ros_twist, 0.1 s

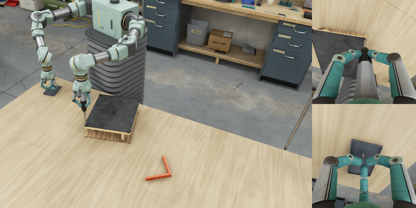R 517 -122 30, 0 0 -100, 18 -98 0, 10, tips 0 -13 132, 11 7 133, -12 7 133. L 636 374 239, 1 1 -100, 94 -35 1, 22, tips 0 18 145, 12 -8 147, -20 -13 146. Base. Camera 1358 1321 1162, -65 -45 -61, -61 79 8

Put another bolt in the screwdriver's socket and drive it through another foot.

right_twist: {linear: {x: 0.000, y: 0.000, z: 0.000}, angular: {x: 0.00, y: 0.00, z: 0.00}}
right_gripper: {position: 0.010}
right_thumb: {thumb_x: 0.000, thumb_y: 0.000, thumb_z: 0.000}
right_index: {index_x: 0.000, index_y: 0.000, index_z: 0.000}
right_middle: {middle_x: 0.000, middle_y: 0.000, middle_z: 0.000}
left_twist: {linear: {x: -0.002, y: 0.003, z: -0.009}, angular: {x: 0.00, y: 0.00, z: 0.00}}
left_gripper: {position: 0.007}
left_thumb: {thumb_x: 0.000, thumb_y: 0.000, thumb_z: 0.000}
left_index: {index_x: 0.000, index_y: 0.000, index_z: 0.000}
left_middle: {middle_x: 0.000, middle_y: 0.000, middle_z: 0.000}
cmd_vel: {linear: {x: 0.000, y: 0.000}, angular: {z: 0.00}}
